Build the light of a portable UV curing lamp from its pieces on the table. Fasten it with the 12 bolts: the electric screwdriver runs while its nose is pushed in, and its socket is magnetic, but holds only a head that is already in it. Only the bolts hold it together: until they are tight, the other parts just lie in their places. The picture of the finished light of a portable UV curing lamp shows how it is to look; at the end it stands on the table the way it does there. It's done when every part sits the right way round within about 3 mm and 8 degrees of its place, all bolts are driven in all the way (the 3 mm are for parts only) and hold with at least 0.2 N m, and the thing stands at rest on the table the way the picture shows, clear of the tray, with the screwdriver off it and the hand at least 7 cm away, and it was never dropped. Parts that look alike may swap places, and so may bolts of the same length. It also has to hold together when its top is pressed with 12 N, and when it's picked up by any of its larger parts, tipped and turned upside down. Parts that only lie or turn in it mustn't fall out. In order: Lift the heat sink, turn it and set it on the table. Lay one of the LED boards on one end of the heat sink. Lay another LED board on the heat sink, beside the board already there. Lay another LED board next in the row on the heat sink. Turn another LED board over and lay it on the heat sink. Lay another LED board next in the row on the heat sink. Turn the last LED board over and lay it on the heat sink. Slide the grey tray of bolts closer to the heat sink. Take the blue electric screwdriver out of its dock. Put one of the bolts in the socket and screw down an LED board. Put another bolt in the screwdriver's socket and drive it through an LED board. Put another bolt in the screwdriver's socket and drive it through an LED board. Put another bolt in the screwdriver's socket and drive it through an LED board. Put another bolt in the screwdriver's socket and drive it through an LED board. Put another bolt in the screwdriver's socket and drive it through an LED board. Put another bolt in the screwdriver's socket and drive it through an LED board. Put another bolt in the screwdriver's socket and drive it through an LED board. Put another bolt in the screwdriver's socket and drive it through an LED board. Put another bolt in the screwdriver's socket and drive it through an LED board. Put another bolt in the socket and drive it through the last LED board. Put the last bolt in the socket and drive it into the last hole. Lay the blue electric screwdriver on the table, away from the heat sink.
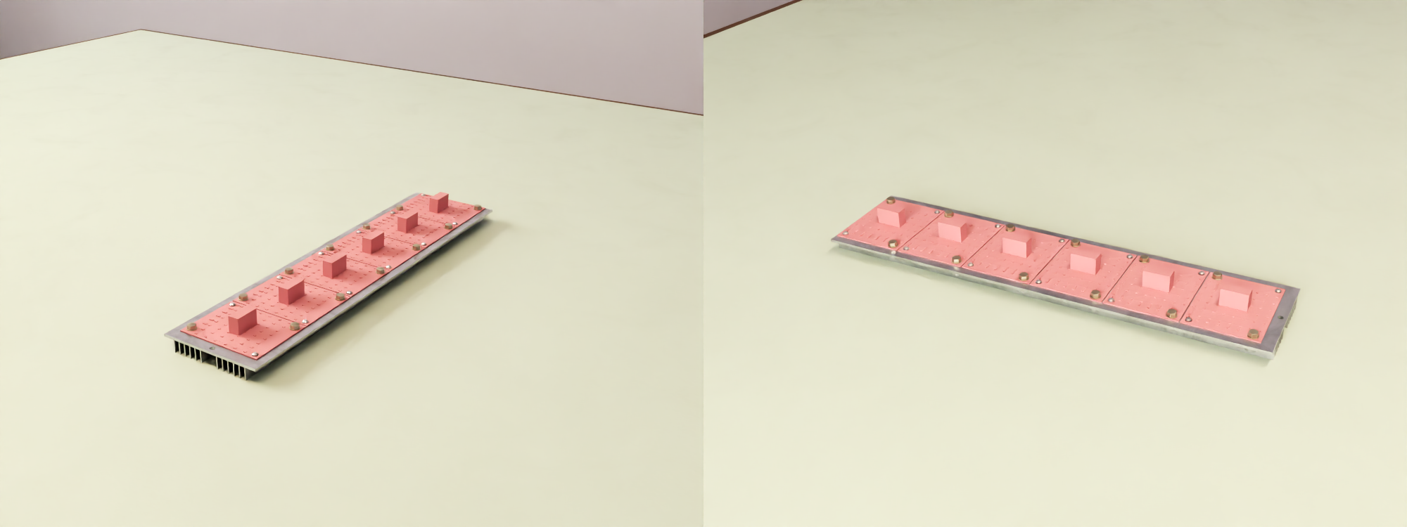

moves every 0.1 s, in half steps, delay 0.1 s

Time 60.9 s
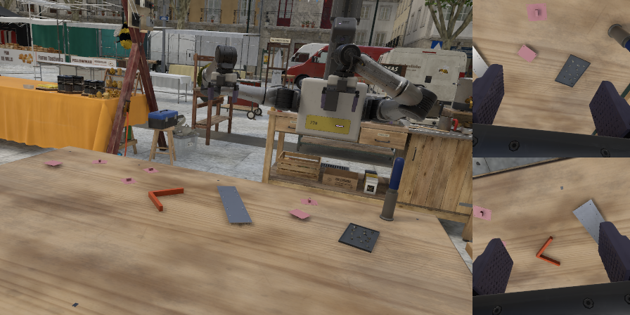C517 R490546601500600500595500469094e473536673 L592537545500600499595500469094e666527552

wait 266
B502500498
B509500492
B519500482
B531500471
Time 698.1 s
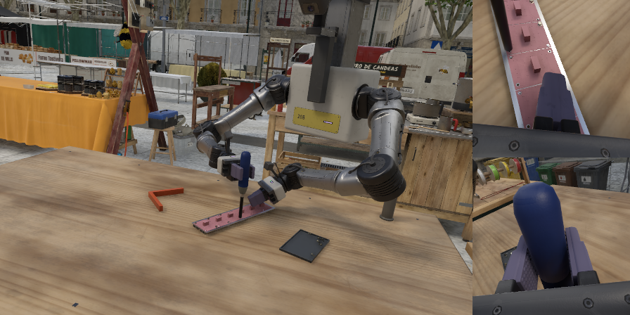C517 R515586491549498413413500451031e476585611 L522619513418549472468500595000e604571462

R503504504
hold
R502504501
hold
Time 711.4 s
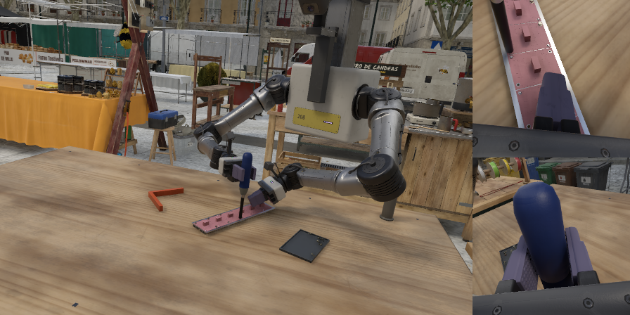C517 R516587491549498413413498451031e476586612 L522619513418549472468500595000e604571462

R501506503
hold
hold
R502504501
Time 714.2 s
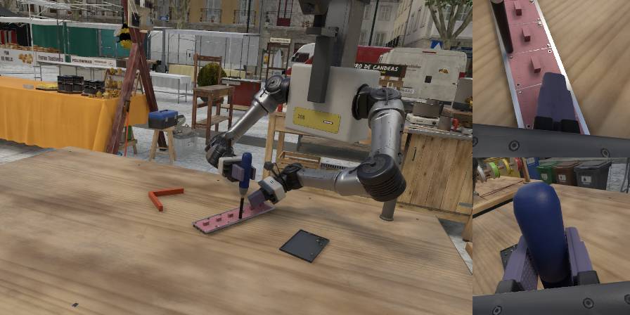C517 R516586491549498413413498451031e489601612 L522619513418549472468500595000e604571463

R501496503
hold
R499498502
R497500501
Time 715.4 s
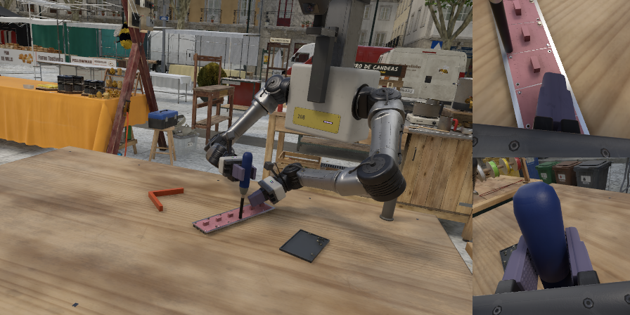C517 R516586491549499413413498451031e489600612 L522619513418549472468500595000e604571463

R494500503
R494502499
R495502497
R499504497
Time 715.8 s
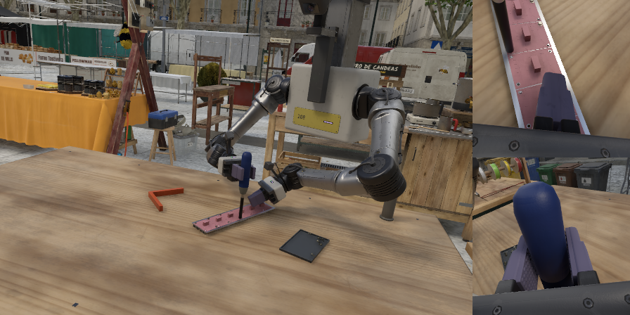C517 R516586491549498413413499451031e490601613 L522619513418549472468500595000e604571462

R502504501
R501506503
R501508503
hold
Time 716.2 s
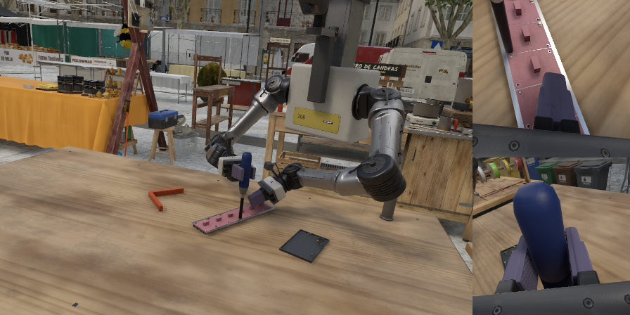C517 R516586491549498413413499451031e489601612 L522619513418549472468500595000e604571463

R499508502
R499508502
R501510503
hold
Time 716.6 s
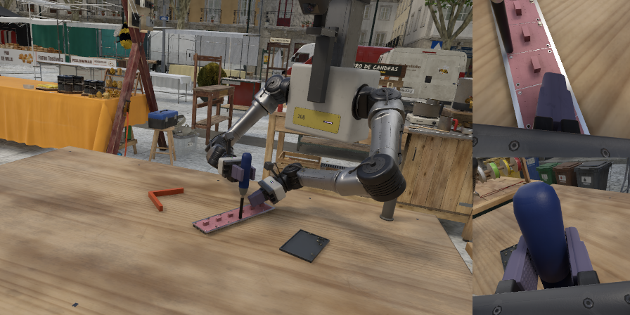C517 R516587491549498413413499451031e490601613 L522619513418549472468500595000e604571463

hold
R502508501
hold
R500508500
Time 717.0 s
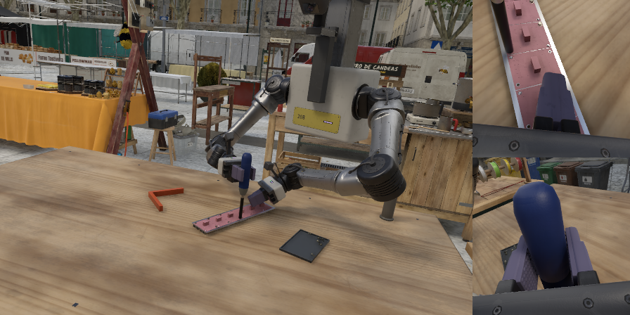C517 R516587491549498413413498451031e490601613 L522619513418549472468500595000e604571463

hold
hold
R502508501
hold
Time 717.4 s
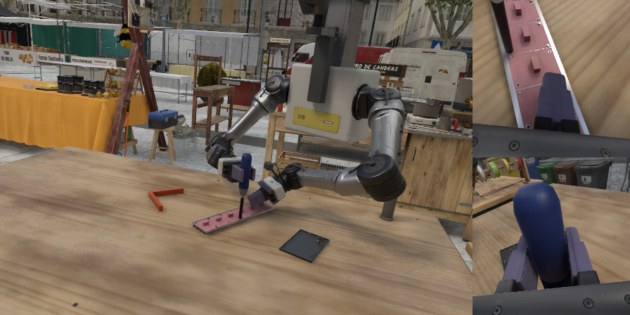C517 R516587491549498413413499451031e490601612 L522619513418549472468500595000e604571463

hold
R501510503
hold
hold
hold
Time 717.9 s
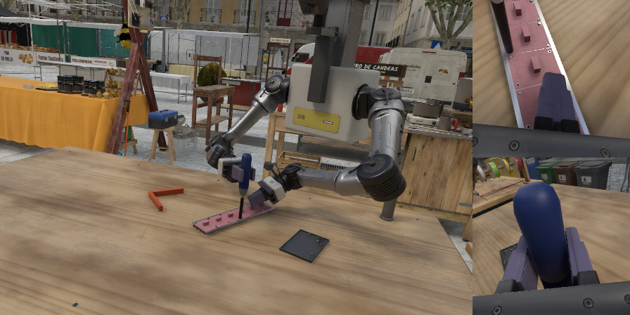C517 R516587491549498413413499451031e490601613 L522619513418549472468500595000e604571463

hold
hold
hold
hold
hold
hold
R501512503
hold
R500512500
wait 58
R501510503
R499500502
R497486501
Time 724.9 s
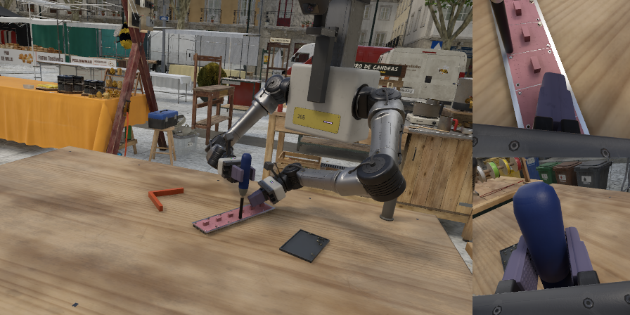C517 R516587491549498413413499451031e490601613 L522619513418549472468500595000e604571463

R496472500
R497456501
R497440501
R500434500 L500504500503498499500
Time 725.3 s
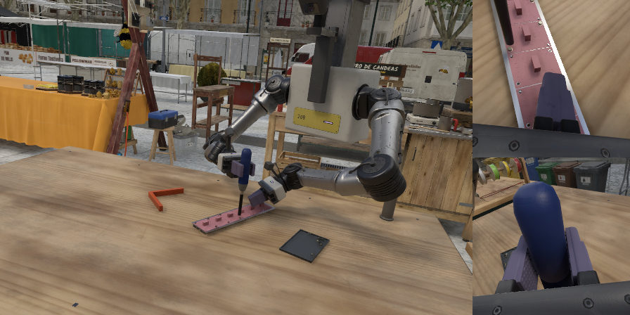C517 R515582491549499413413498451031e486598612 L522619513418549472468500595000e604571462

R502442501 L501494498514492498500
R502458501 L500482500530482500500
R500478500 L502468496550468504500
R500492500 L505464491569454507514e528514499
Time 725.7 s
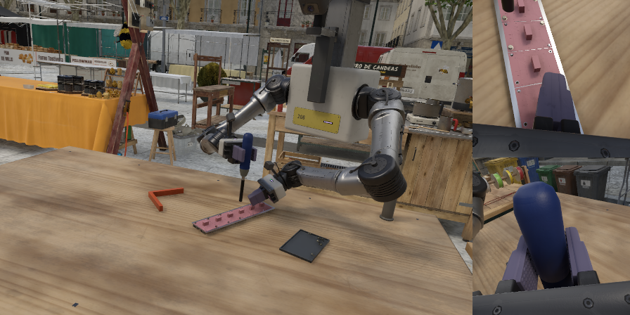C517 R515571491549499413413498451031e480591610 L522617513419552472462491592000e604571462

L514474478578444507507
L521486468582438507500
L528496458580432506500
L529498452578428507500
